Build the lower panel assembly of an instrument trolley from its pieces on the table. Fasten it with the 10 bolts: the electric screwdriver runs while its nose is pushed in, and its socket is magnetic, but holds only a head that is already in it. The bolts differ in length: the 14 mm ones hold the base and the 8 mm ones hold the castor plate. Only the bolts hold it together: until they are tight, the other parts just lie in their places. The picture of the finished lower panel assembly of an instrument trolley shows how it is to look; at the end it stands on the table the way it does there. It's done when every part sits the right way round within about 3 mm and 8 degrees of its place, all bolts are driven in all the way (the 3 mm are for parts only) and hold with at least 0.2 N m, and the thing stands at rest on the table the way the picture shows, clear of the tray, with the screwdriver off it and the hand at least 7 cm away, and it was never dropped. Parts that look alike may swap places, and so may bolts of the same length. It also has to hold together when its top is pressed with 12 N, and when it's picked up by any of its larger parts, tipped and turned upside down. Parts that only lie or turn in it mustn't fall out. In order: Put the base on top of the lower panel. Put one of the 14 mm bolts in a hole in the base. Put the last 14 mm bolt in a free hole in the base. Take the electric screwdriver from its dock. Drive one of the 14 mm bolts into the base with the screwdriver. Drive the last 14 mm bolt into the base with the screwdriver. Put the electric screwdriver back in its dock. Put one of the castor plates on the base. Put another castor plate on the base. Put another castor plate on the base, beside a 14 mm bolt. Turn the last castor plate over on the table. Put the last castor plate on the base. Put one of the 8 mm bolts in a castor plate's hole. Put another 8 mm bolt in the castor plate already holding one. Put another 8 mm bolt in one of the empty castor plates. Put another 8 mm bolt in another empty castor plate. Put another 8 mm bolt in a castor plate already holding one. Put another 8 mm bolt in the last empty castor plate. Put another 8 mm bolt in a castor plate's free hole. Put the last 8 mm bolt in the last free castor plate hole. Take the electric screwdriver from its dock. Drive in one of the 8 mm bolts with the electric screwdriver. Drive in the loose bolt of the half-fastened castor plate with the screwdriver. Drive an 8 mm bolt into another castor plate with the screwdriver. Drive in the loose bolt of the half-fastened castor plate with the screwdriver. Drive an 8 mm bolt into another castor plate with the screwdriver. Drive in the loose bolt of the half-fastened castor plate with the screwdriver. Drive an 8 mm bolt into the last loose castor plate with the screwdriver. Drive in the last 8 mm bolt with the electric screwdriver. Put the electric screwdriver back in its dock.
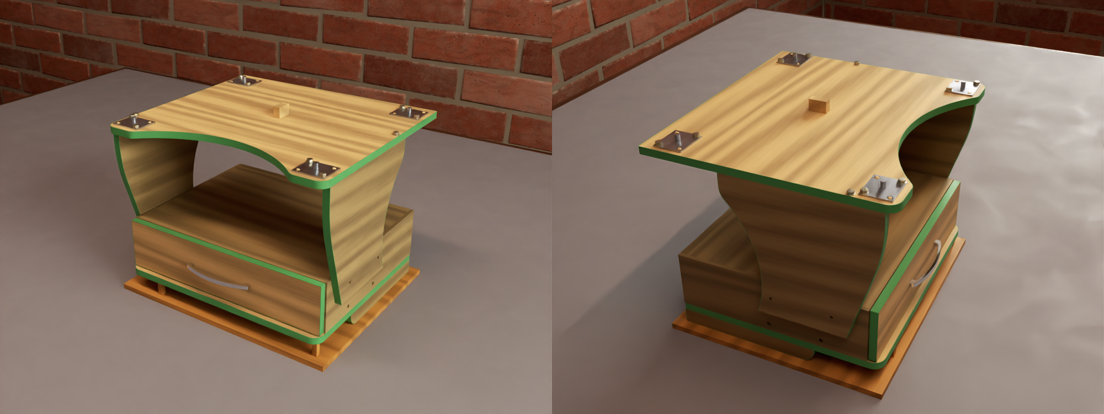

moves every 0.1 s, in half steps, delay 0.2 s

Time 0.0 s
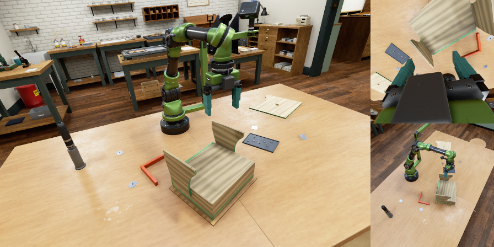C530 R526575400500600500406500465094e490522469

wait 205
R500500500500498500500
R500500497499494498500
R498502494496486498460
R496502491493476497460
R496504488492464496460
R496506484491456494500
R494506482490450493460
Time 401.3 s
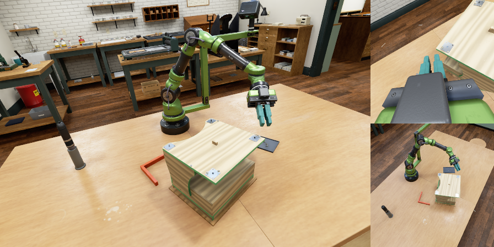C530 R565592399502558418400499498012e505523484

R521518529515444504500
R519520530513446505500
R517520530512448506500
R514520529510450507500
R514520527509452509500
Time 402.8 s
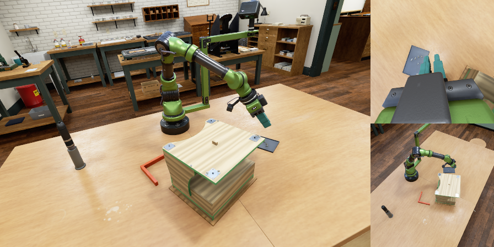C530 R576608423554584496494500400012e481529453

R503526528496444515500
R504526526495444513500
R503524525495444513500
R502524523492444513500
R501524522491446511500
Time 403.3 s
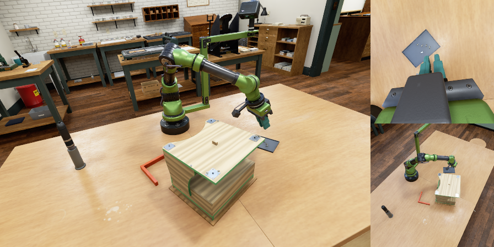C530 R577614430537591519545500411012e487538443

R501524522490446510500
R502522523490444510500
R504524522489444508500
R504524519487446507500
R504524519486446505500
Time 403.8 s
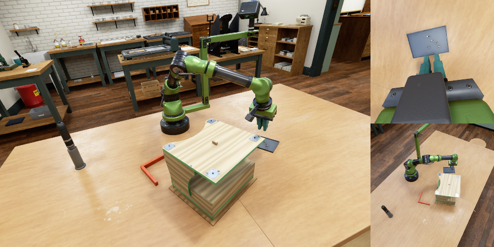C530 R578620437516596525584500445012e497544441

R504522519485446503500
R504522519485446503500
R504522519484444502500
R506522518486444500500
R507522517486446498500e515508504
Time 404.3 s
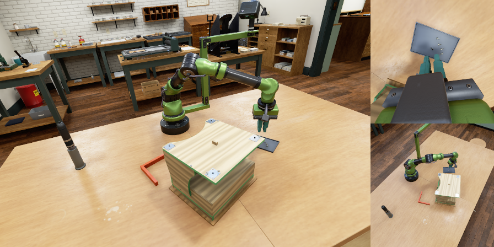C530 R579627442501599516600500494012e505546444

R510522520485446496500
R512520521487446495500
R512518521488446494500
R511518519487446492500
R508518519489450491500
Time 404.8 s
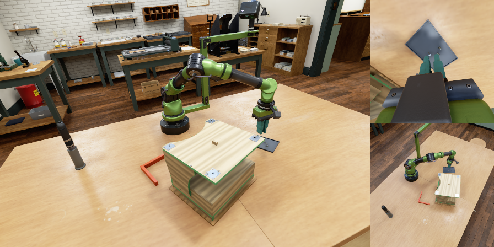C530 R581633447499600502590500544012e509547445

R509518516493458493500
R507518513494470495500
R503516508496482498500
R501514502499492498500
R502508499
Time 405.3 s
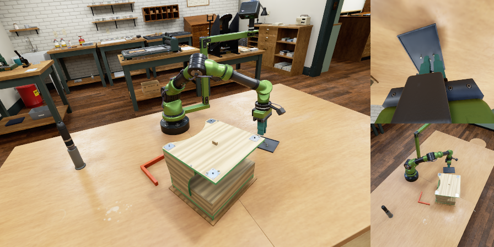C530 R583638451506600495566500575012e510547446

R499504498
hold
R500500500
hold
hold
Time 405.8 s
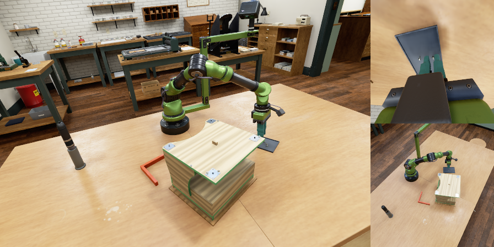C530 R583639451507600495565500576012e510548445

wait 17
R500504500
R500508500
R500512500
R500516500500498500500
R498520501e503514490
R498520501500498500500
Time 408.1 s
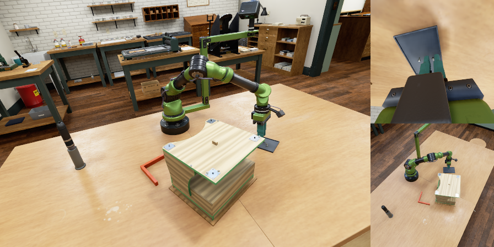C530 R584642451507600495564500577012e511549445

R499516498
R500512500500498500500
R500508500
R500506500
hold
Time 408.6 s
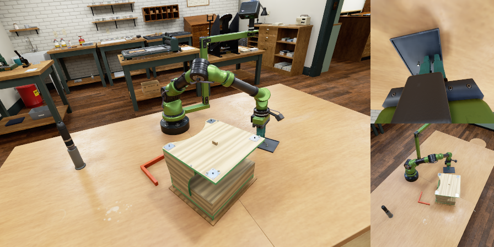C530 R583646451507600495563500578012e512552443

R500502500500500500488
hold
hold
hold
hold
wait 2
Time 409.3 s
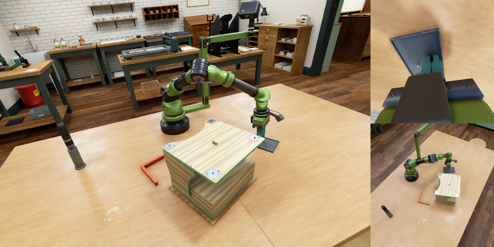C530 R583646451507600495563500578006e512552443

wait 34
R500500500
R498498501
R497490500501504502500
R492478496502508503500
R484464492505516506500
R473454490510526510500
R463446490517534513500
R455442485520542515500
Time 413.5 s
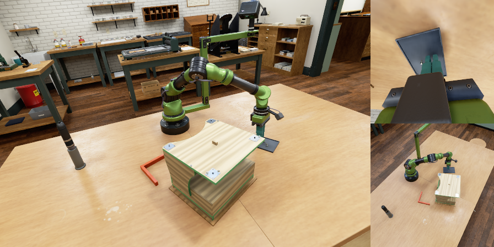C530 R581640450503600497570500571006e509548444

R451440483524546517500
R451438483525546514500
R450440485525546511500
R451440483525548511500e450486492
R453438482529548509500
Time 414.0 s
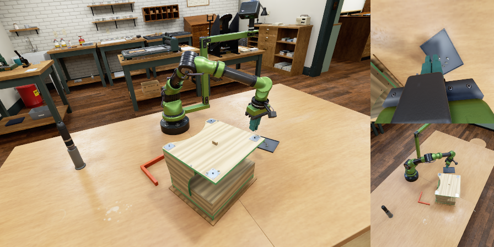C530 R568624446494598519593499538006e497542443

R453440482528546505500
R454442481527546503500
R454442477527546500500
R453442475528546497500
R453444475528548495500
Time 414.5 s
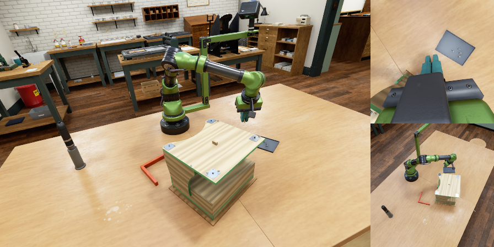C530 R555607441503590544600500494006e481538443

R453448475527546493500
R450452472526546491500
R448458468525546487500
R445464468524546485500
R443472465523546484500
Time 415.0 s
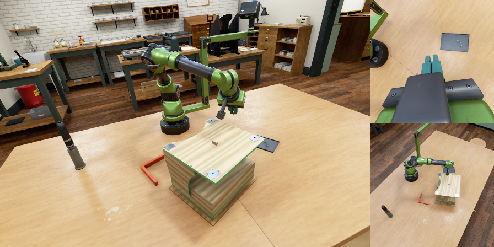C530 R542593434533575557587500451006e462534449

R444480464520544483500e446488541
R449492467516540484500e468484541
R460502475512532486500e484484533
R473508483509520491500e496490518
R486512490504510495500
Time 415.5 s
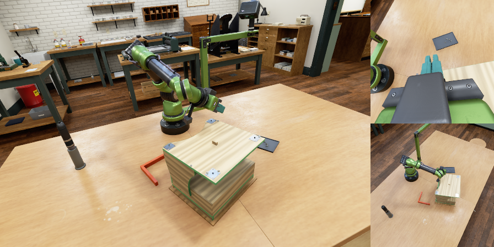C530 R528587425565557549560500420006e449530459

R495512496e507496503
hold
R501502502
R500502500
hold
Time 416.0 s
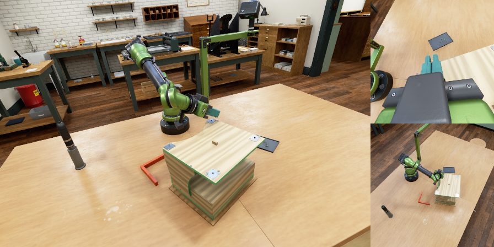C530 R525590423571553546555500416006e450529460

hold
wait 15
R498504501e510494503
R498508501
R500510503e511496502
R500510500
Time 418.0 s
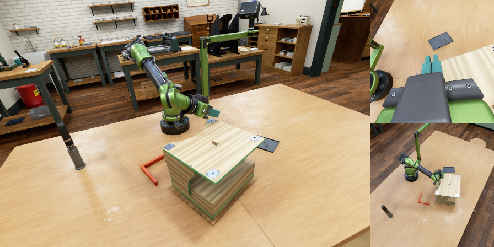C530 R525590423570554546555500416006e451529460

R500508500e512496499
R500506500
R500504500e511496502
R502504499
hold
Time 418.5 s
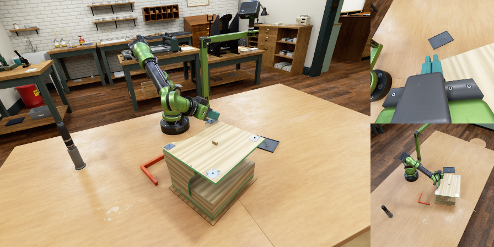C530 R525593423571554546555500416006e454528460

R500502500
hold
hold
R500502500
hold
hold
